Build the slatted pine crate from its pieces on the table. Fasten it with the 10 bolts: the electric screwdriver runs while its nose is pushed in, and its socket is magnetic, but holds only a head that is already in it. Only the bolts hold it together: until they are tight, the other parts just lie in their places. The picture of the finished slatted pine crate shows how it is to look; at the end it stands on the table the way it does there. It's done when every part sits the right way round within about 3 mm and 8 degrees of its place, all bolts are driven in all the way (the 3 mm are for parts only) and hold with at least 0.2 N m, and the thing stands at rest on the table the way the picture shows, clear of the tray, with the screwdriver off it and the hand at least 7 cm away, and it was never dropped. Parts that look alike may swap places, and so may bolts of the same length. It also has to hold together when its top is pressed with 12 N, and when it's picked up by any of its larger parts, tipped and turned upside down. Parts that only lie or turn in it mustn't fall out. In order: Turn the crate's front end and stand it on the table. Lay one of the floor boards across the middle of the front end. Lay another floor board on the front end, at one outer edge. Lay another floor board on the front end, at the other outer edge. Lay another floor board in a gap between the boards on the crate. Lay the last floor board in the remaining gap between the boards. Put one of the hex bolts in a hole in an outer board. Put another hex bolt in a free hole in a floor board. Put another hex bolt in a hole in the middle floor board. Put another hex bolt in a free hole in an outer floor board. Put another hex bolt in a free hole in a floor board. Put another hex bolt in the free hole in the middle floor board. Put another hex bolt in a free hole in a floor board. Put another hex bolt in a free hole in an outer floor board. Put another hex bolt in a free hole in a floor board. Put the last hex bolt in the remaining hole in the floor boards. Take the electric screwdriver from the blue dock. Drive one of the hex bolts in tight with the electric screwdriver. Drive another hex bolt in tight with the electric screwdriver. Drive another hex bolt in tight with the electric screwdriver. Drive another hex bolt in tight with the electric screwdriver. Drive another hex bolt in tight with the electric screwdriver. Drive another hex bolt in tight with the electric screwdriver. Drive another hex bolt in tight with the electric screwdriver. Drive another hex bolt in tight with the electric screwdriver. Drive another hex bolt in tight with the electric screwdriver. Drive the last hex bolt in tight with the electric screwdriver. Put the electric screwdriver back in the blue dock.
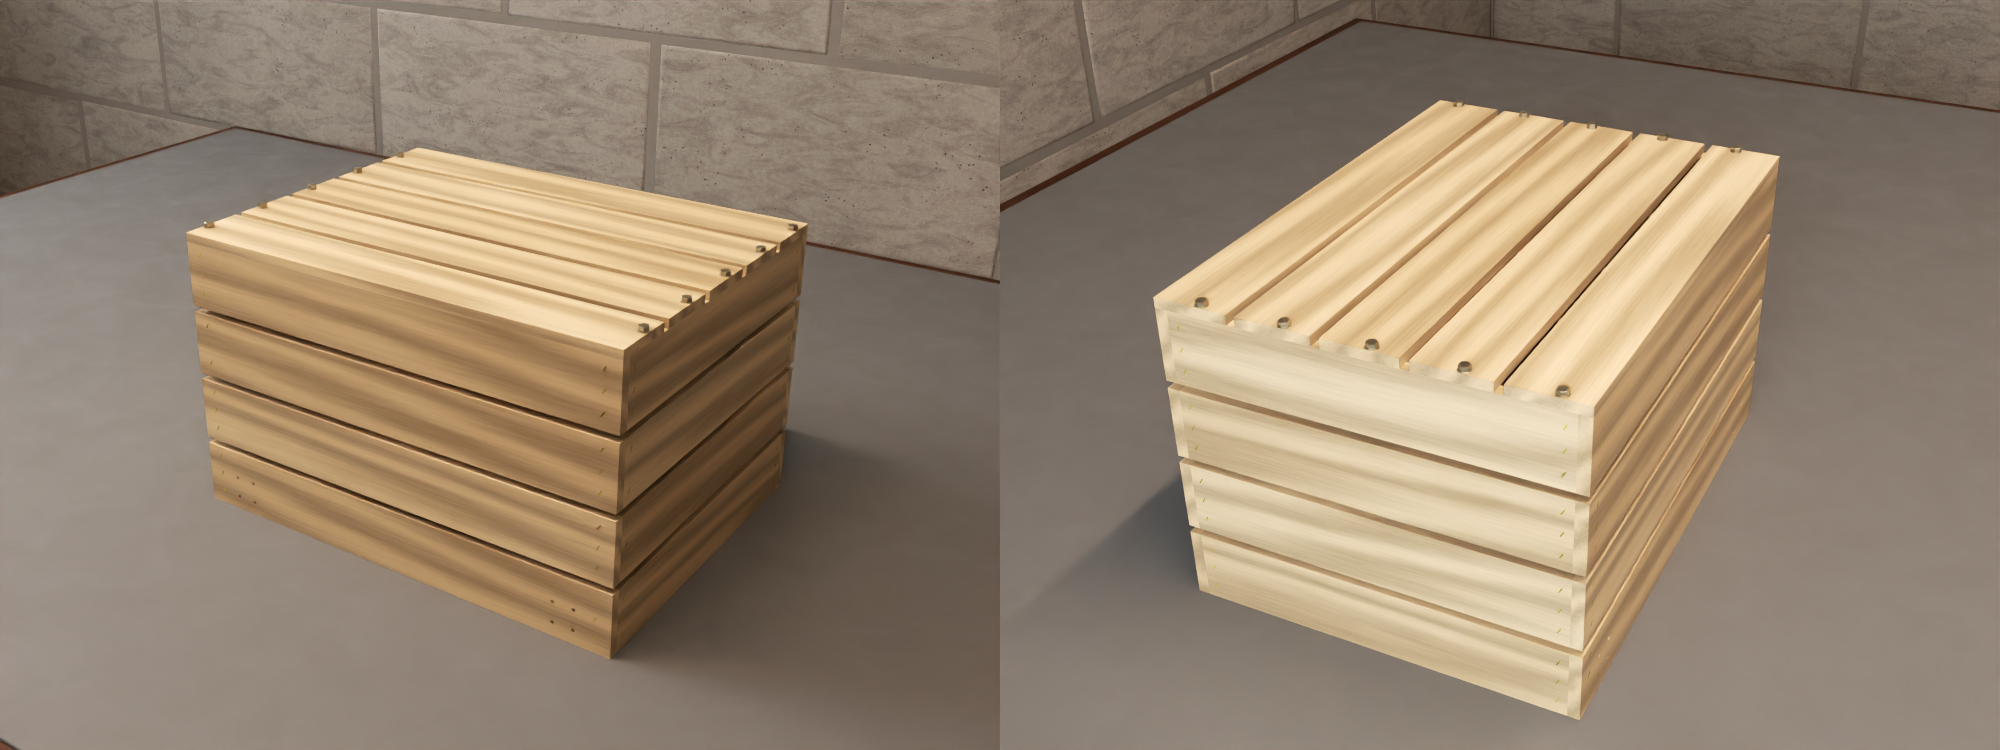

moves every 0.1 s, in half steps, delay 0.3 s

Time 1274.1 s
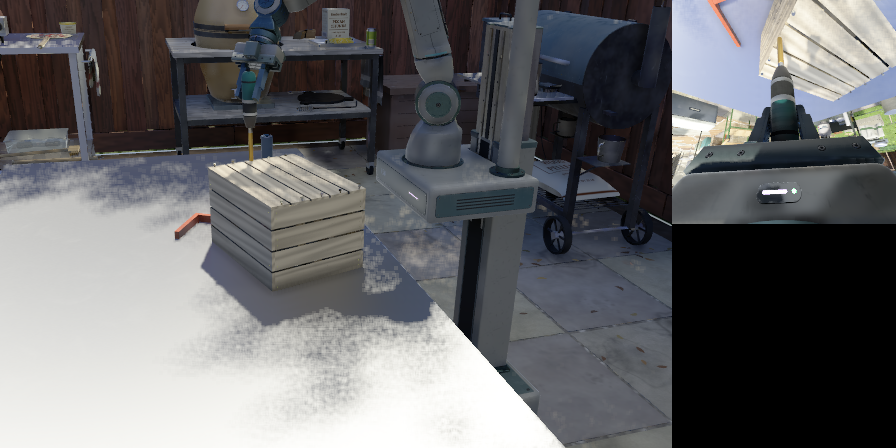C522 R449579639480581446594500465034e539494683

R502492499
R500488500
R500486500
R500484500
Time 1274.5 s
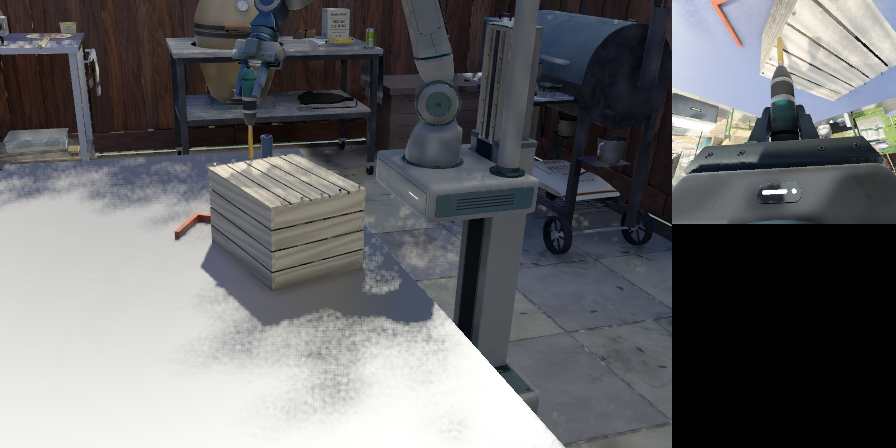C522 R449578639480582446594500465034e540494683

R501486502
R501488502
hold
R500496500
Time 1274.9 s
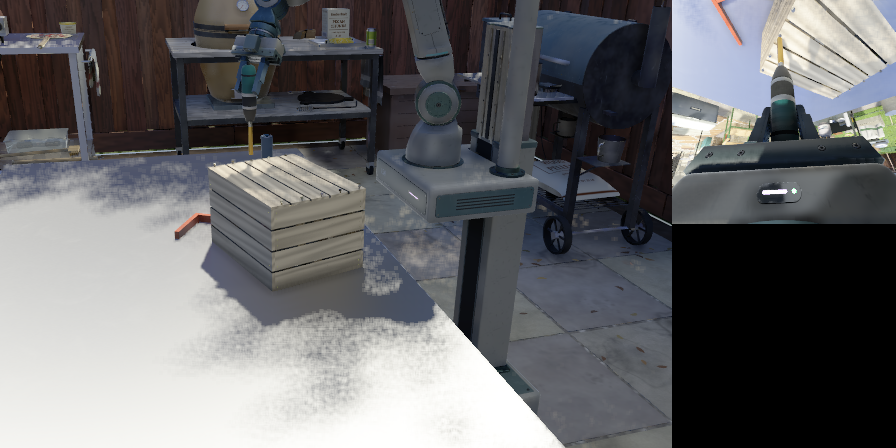C522 R449575639480582446594500465034e541494683

hold
hold
hold
hold
hold
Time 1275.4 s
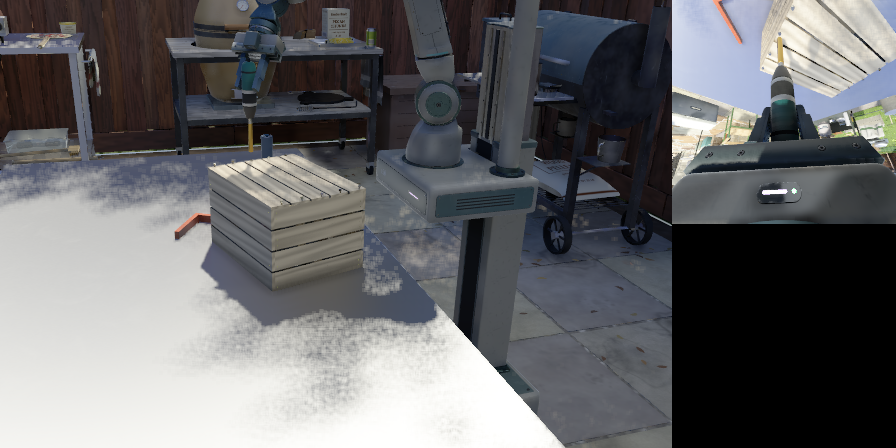C522 R449574639480582446594500465034e542494683

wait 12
R495498496
R487498490
R474500479
R463502471
R463502471
R470502477
R483504488
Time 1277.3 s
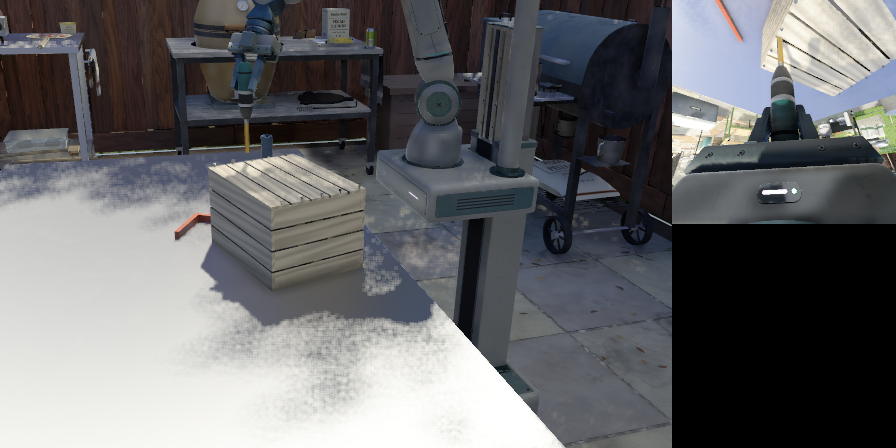C522 R446574637480582446594500465034e538494683

R494506495
R499508498
R500504500
R500502503
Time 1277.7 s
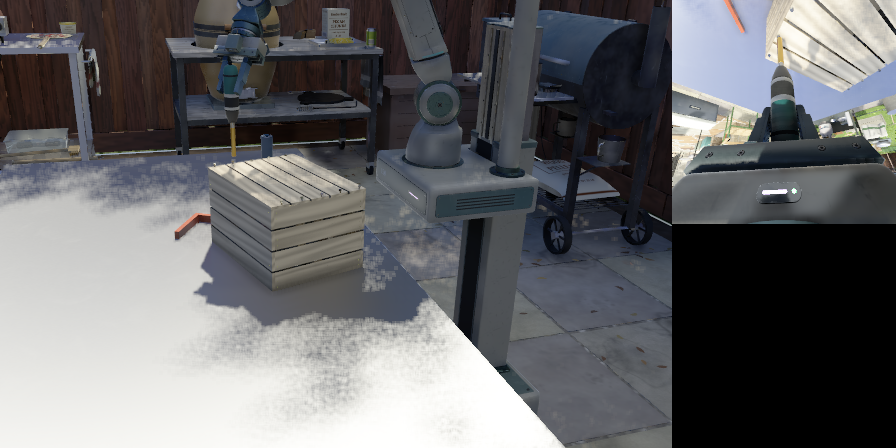C522 R439575632480582446594500465034e532497682

hold
R501498502
hold
hold
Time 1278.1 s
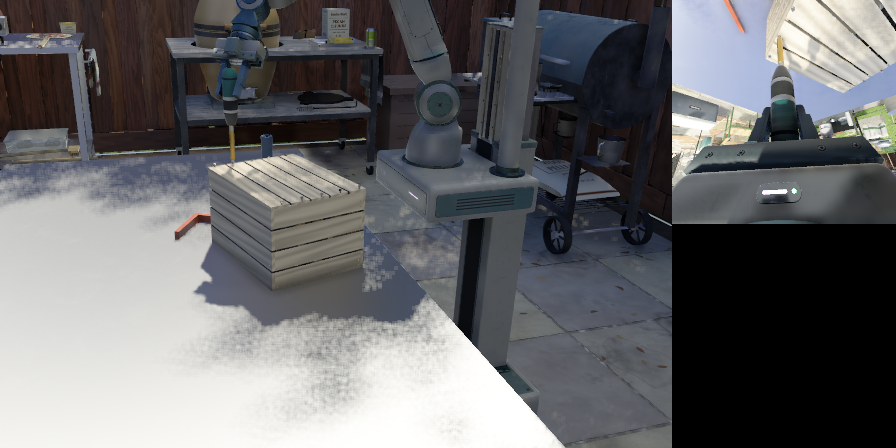C522 R439576632480582446594500465034e531497682

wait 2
R500502500
R500506500
R502510499
R502512499
R502514499
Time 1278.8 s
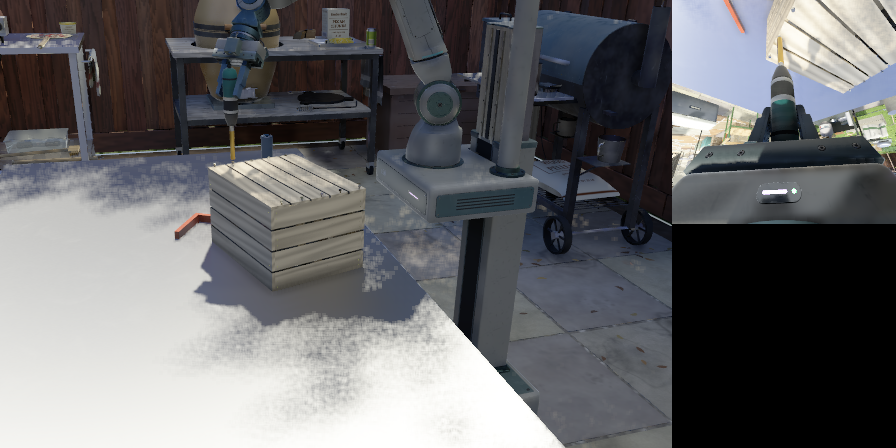C522 R439577632480582446594500465034e531497682

hold
hold
R500508500
hold
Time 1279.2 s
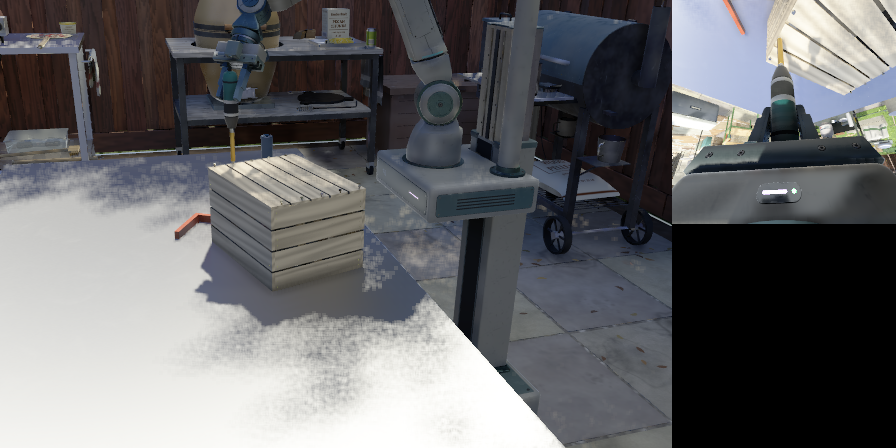C522 R439578632479582447594501465034e530497682

R500510500
hold
R499510498
hold
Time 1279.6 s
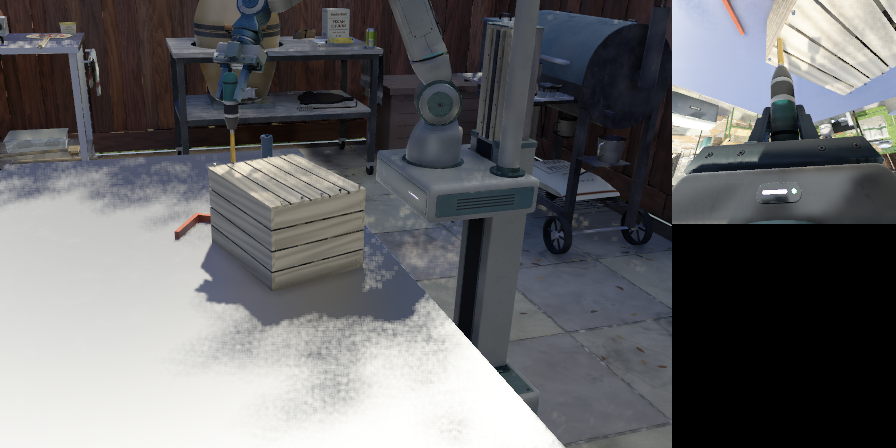C522 R439579632480582446594501465034e530497682

R499510498
R500510500
hold
R499510498
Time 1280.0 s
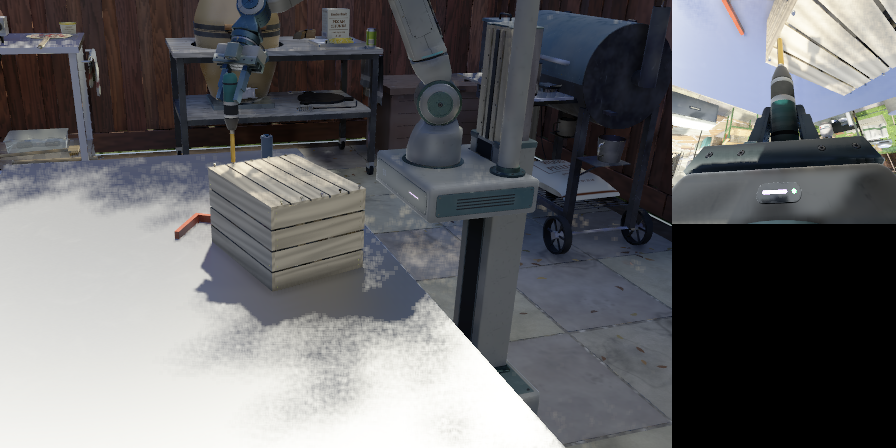C522 R439579632480582446594500465034e530498682

hold
R499512498
hold
hold
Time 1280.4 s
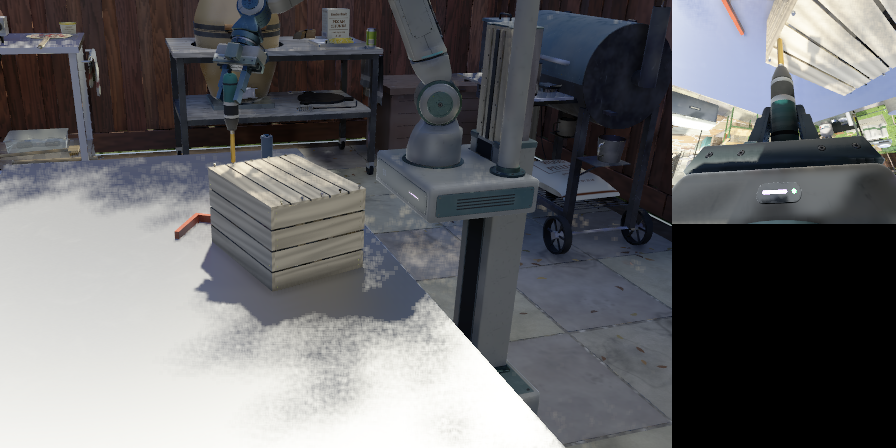C522 R439579632480582446594500465034e530498682

hold
hold
hold
hold
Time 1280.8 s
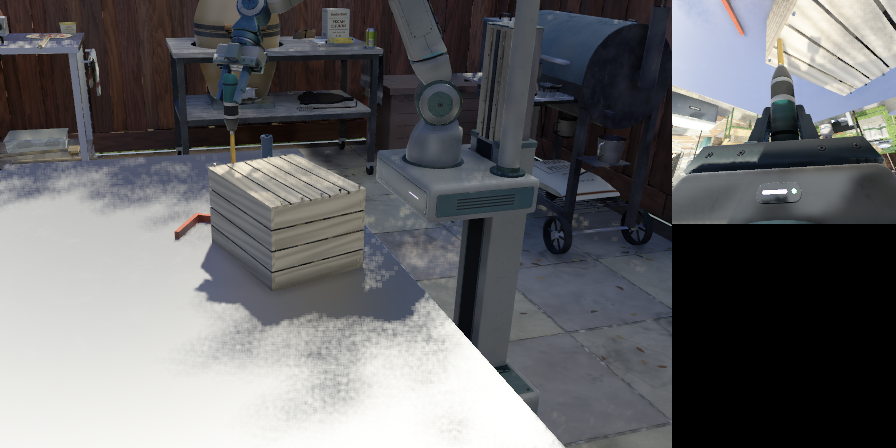C522 R439580632480582446594500465034e529498682

R500512500
hold
hold
hold
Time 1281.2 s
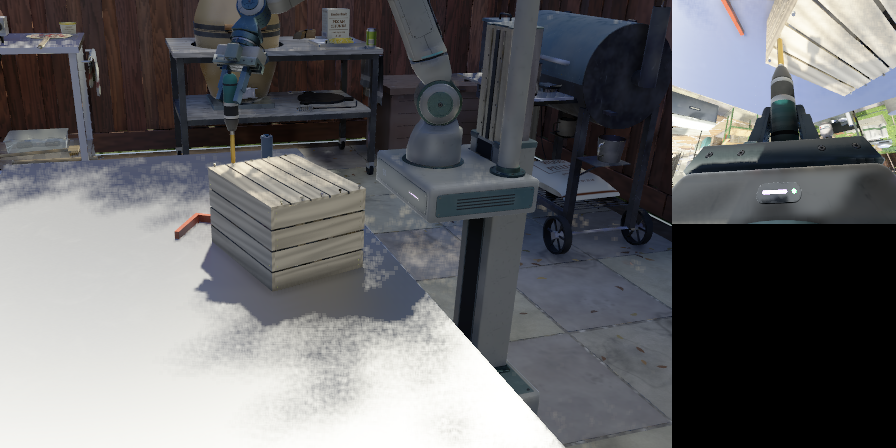C522 R439580632480582446594500465034e529498682

hold
R499512498
hold
hold
